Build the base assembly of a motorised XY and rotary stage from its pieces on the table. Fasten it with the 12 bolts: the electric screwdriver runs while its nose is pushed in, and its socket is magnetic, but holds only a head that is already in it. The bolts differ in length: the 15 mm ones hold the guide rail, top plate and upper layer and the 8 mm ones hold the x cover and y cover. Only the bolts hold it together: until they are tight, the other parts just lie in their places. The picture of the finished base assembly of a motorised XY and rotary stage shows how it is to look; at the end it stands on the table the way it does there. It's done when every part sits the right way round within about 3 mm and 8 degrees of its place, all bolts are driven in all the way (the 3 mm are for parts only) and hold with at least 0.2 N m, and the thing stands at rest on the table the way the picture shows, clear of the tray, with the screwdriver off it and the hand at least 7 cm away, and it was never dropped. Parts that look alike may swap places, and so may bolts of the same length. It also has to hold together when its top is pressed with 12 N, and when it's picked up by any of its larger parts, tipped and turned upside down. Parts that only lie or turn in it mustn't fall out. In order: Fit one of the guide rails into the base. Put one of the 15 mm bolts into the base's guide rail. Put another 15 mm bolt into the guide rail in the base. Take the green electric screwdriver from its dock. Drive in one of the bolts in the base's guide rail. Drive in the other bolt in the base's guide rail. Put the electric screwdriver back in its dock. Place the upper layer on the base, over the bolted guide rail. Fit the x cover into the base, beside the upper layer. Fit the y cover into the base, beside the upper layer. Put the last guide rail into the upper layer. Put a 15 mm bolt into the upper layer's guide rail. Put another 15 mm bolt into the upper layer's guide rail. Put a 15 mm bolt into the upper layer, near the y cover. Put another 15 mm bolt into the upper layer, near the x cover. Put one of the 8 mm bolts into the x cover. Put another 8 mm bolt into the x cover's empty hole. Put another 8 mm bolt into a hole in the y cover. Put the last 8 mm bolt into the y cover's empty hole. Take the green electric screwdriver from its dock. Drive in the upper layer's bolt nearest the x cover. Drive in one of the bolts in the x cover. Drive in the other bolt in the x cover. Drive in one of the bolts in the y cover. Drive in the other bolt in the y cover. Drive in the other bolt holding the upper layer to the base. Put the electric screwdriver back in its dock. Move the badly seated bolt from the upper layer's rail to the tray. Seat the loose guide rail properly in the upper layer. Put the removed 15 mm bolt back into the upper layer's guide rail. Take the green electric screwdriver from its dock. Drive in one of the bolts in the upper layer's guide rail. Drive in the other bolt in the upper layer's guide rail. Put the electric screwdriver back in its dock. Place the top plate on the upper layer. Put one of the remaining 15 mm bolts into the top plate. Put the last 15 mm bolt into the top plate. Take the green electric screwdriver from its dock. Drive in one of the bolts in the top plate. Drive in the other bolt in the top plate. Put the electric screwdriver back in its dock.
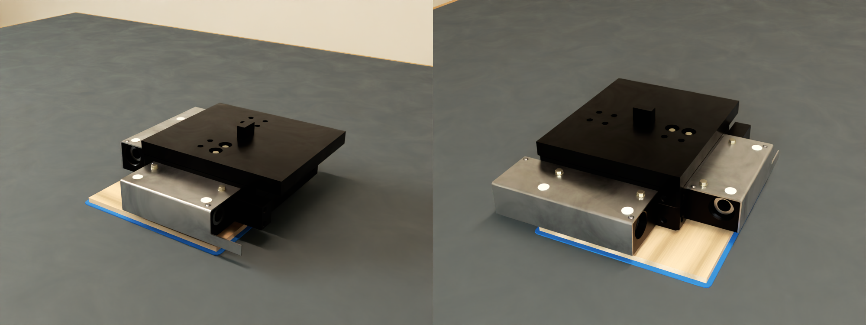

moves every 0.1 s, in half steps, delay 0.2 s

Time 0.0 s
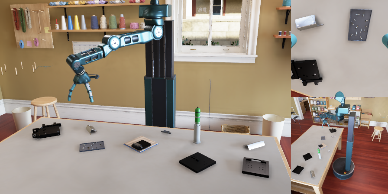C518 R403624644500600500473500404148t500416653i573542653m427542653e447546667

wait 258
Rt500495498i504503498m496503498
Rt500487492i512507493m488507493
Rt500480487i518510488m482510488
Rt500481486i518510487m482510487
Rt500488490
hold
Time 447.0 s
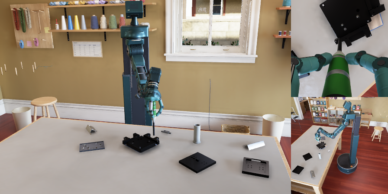C518 R511644619502600497528502596024t500478650i517510650m483510650e499628687

R603464519502500500500t499520489i475491485m527482480
R603468519t499520490i475491486m527482480
R605470517t499520490i475491486m527482480
R605472517t499521490i475491486m527482480
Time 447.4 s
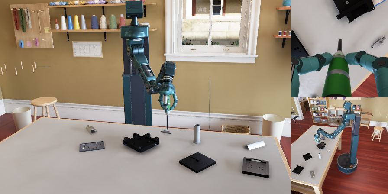C518 R531637623501600498528502596024t500478650i517510650m483510650e512621687

R605474519t499521489i475491485m527482480
R607478521t499521489i475491485m527482480
R603482521t499521489i475491485m527482480
R591490518t499521489i475491485m527482480
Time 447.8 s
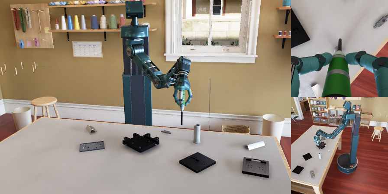C518 R553632627501600498528501596024t500478650i517510650m483510650e525612688

R575498513t499521489i475491485m527482480
R546514509t499521489i475491485m527482480
R520524503t499521489i475491485m527482480
R502522500t499521489i475491485m527482480
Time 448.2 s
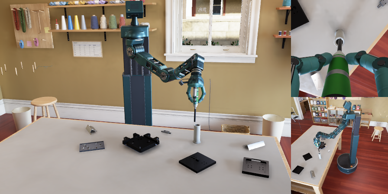C518 R572630630501600498528501596024t500478650i517510650m483510650e536602691

Rt499521489i475491486m527482480
Rt499521489i475491486m527482480
Rt499521489i475491485m527482480
Rt499521489i475491485m527482480
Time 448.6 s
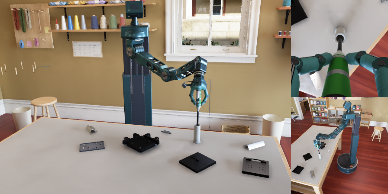C518 R575634631501600498528501596024t500478650i517510650m483510650e536603692

Rt499521489i475491486m527482480
Rt499521489i475491486m527482480
Rt499521489i475491486m527482480
Rt499521489i475491486m527482480
Rt499521489i475491486m527482480
Rt499521489i475491486m527482480
Rt499521489i475491486m527482480
Rt499521489i475491486m527482480
Rt499521489i475491486m527482480
Rt499521489i475491486m527482480
Rt499521489i475491486m527482480
Rt499521489i475491486m527482480
Rt499521489i475491486m527482480
Rt499521489i475491486m527482480
Rt499521489i475491486m527482480
Rt499521489i475491486m527482480
Rt499521489i475491486m527482480
Rt499521489i475491486m527482480
Rt499521489i475491486m527482480
Rt499521489i475491486m527482480
Rt499521489i475491486m527482480
Rt499521489i475491486m527482480
Rt499521489i475491486m527482480
Rt499521489i475491486m527482480
Rt499521489i475491486m527482480
Rt499521489i475491486m527482480
Rt499521489i475491486m527482480
Rt499521489i475491486m527481480
Rt499521489i475491486m527481480
Rt499521489i475491486m527481480
Rt499521489i475491486m527481480
Rt499521489i475491486m527481480
Rt499521489i475491486m527481480
Rt499521489i475491486m527481480
R498500502t499521489i475491486m527481480
R498516502t499521489i475491486m527481480
R496536500498500500500t499521489i475491486m527481480
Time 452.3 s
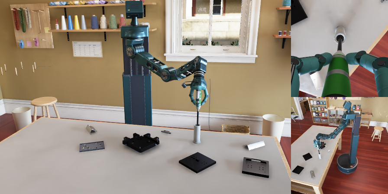C518 R575634631501600498528501596024t500478650i517510650m483510650e536603692

R498560500t499521489i475491486m527481480
R500574500t499521489i475491486m527481480
R500582502t499521489i475491486m527481480
R498576500t499521489i475491486m527481480
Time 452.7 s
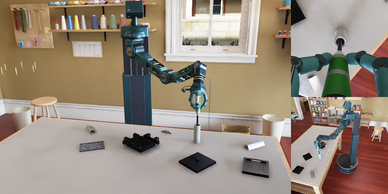C518 R575643631501600497528502596024t500478650i517510650m483510650e535607693

R498562500t499521489i475491486m527481480
R498544500t499521489i475491486m527481480
R500530500t499521489i475491486m527481480
R500522500t499521489i475491486m527481480
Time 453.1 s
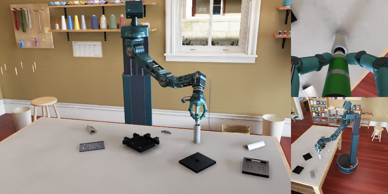C518 R574658631501600498528502596024t500478650i517510650m483510650e533613695

R500512502t499521489i475491486m527481480
Rt499521489i475491486m527481480
Rt499521489i475491486m527481480
Rt499521489i476491486m527481480
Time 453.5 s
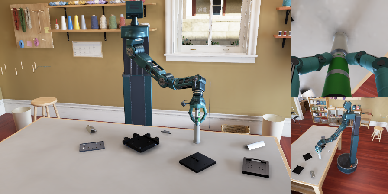C518 R574662631501600497528502596024t500478650i517510650m483510650e532614696

Rt499521489i476491486m527481480
R500500500t499513494i485494492m517488489
Rt500502499i497499499m503498499
Rt500499500i501500500m499500500
Rt500499500i501501500
Rt500499500i501501500m499501500
Rt500498500i502501500m499501500
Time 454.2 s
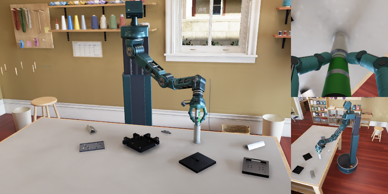C518 R574662631502600497528502596029t500476651i519511651m481511650e532614696

Rt500491501i509505501m492505501
Rt500485501i514508501m486508501
Rt500488501m487507501
Rt500493501i508505501m492505501
hold
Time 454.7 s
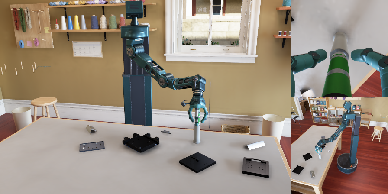C518 R575662631502600497528502596052t500464652i529517652m471517651e532614696

hold
Rt500499500
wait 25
R500494500
R500480500
R500460502
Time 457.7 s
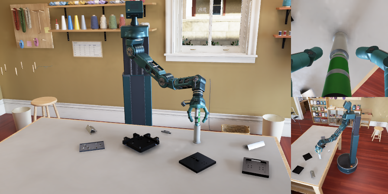C518 R575662631502600497528502596063t500460652i534520653m466520652e532614696

R498438502
R498422502
R498410502
R498408504
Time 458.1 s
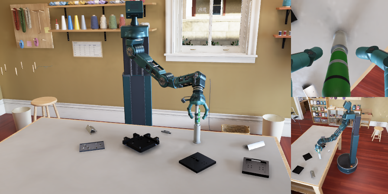C518 R574655631502600497528502596063t500460652i534520653m466520652e533613695

R498414502
R500426502
R500444502
R500462502
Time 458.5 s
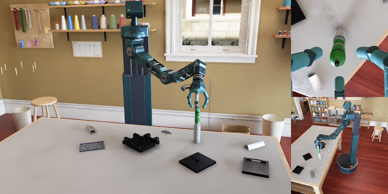C518 R574637631502600497528502596063t500460652i534520653m466520652e535606693

hold
R500494500
hold
hold
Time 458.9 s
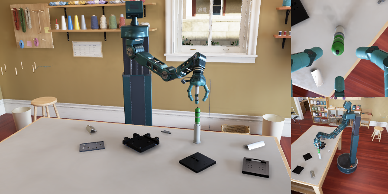C518 R574628632502600497528502596063t500460652i534520653m466520652e537602692

hold
Rt500495501i505503501m495503501
Rt500476502i521512501m479512502
Rt500454496i542524495m459524496
Rt500444486i547527488m453527488
Rt500459483i540523483m459523483
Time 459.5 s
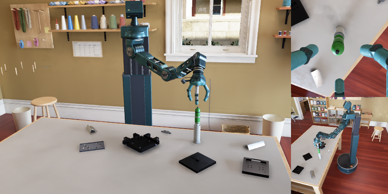C518 R574628632502600497528502596092t500444654i547527654m453527654e537602692

Rt500477487
hold
hold
Rt500497496
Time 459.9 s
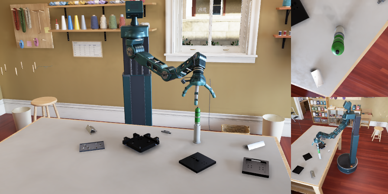C518 R574628632502600497528502596148t500398641i592553639m407554639e537602692

Rt500500498
Rt500500499
hold
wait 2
R502500500 B500500503
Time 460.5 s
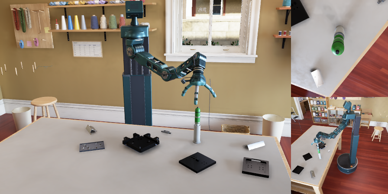C518 R574628632502600497528502596148t500392635i594554638m405555638e537602692

R508500505 B500500508
R517500511500496498500 B500500516
R527500520500494500500 B500500525
R532500525500494500500 B500500532
R533498528500494500500 B500500539
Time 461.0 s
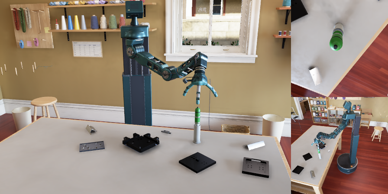C518 R578628635502600497525502597148t500392635i594554638m405555638e539601693

R531500526500492500500 B500500545
R528500527500492500500 B500500552
R525500527500494500500 B500500559
R522498528500494500500 B500500564
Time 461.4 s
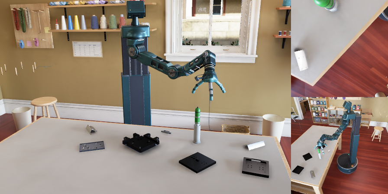C518 R598629651502600498510502599148t500392635i594554638m405555638e549601703

R522498527500494500500 B500500569
R517500527500494500500 B500500573
R512500524 B500500577
R510500522500496500500 B500500582
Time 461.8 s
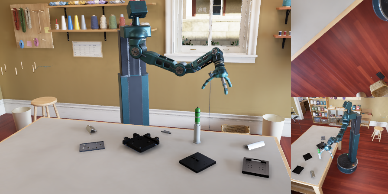C518 R621628680502600499487502599148t500392635i594554638m405555638e562600720

R510498521500496500500 B500500585
R507500520500496500500 B500500587
R505500518 B500500588
R503500512500498500500 B500500589
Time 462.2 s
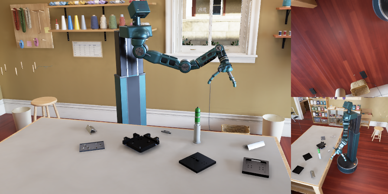C518 R639628719503600499462502593148t500392635i594554638m405555638e571599743

R501498508 B500500591
R500500506501498499500 B500500590
B500500589
R499500496 B500500587
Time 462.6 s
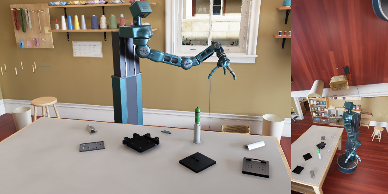C518 R646629764503600500439502579148t500392635i594554638m405555638e574598768

R500498493 B500500585
R500500488500502500500 B500500582
R502500486 B500500579
R504500483500504500500 B500500574
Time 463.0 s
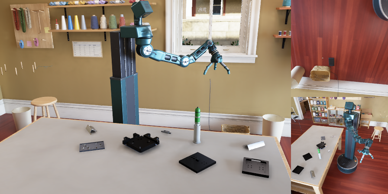C518 R642628804503600501421502561148t500392635i594554638m405555638e572599790

R508500480500504500500 B500500569
R509500476500504500500 B500500564
R511500472500504500500 B500500559
R512498471500506500500 B500500552
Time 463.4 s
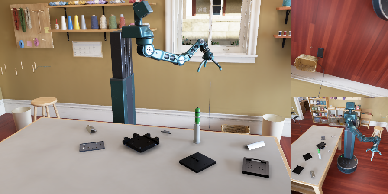C518 R632629835503600502411502545148t500392635i594554638m405555638e566599808

R515498471500506500500 B500500546
R516498470500506500500 B500500539
R519500466500506500500 B500500531
R519500464500508500500 B500500524
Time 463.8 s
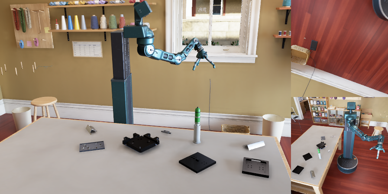C518 R623628852502600502406502534148t500392635i594554638m405555638e561600818

R522500465500508500500 B500500517
R523500465500508500500 B500500509
R521500465500506500500 B502500503
R519500466500506500500 B508500500
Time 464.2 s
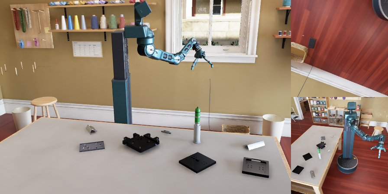C518 R620628856502600502405502532148t500392635i594554638m405555638e559601821

R514500476500504500500 B517500500
R512502484500504500500 B527500499
B536500499
B545500500
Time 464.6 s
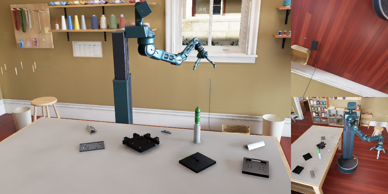C518 R626628850503600502407502535148t500392635i594554638m405555638e564601818

B552500500
B559500500
B564500500
R504502500 B568500501
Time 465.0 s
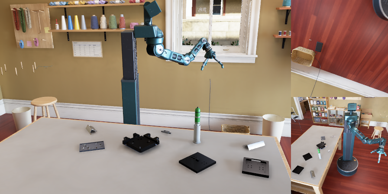C518 R644628848503600502407502536148t500392635i594554638m405555638e582602816

R502502502 B571500501
R500500502 B574500501
B575500500
R502500498 B574500500
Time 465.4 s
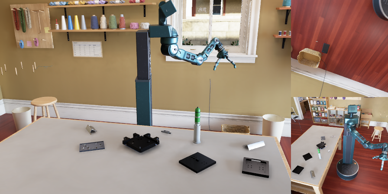C518 R672628846503600502407502536148t500392635i594554638m405555638e609602814

B573500500
R500500500 B569500501
B564500501
B559500501
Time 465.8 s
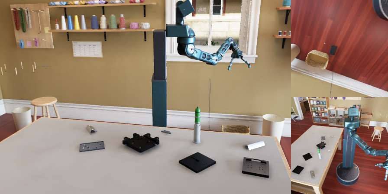C518 R702628844503600502407502536148t500392635i594554638m405555638e639602812

R496498498 B552500500
R496498498 B545500500
B536500500
B528500500
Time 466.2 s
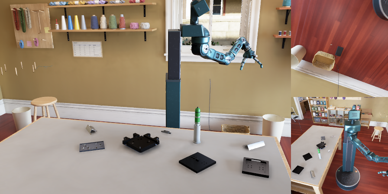C518 R727629842503600502407502536148t500392635i594554638m405555638e664601810

B518500500
B509500500
B503500498
R500496494 B501500494
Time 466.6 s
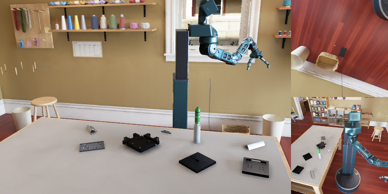C518 R739629841502600502407502536148t500392635i594554638m405555638e676602809

R506498486500502500500 B502500487
R515502476500504500500 B504500480
R519502469500506500500 B507500475
R519502469500506500500 B508500469
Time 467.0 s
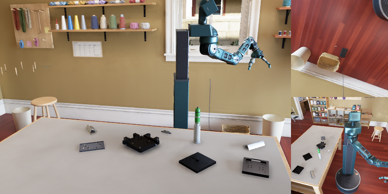C518 R741628838503600502407502538148t500392635i594554638m405555638e678602807

R514500471500506500500 B510500464
R511500471500506500500 B511500458
R511498471500506500500 B512500454
R510500472 B513499448
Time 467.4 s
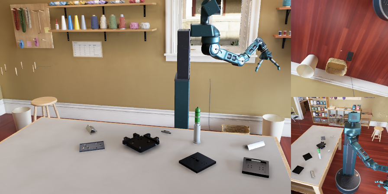C518 R753629819503600501413502549148t500392635i594554638m405555638e687602796

R509500472500504500500 B515499443
R508500470500506500500 B516499439
R505500474500506500500 B517499435
R502500474500504500500 B518499430
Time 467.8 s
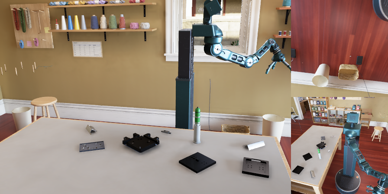C518 R767628789503600501423502564148t500392635i594554638m405555638e698603779

R502498476500504500500 B519499427
R499498477500504500500 B520499424
R498500479500504500500 B521498420
R497500479500504500500 B521498416
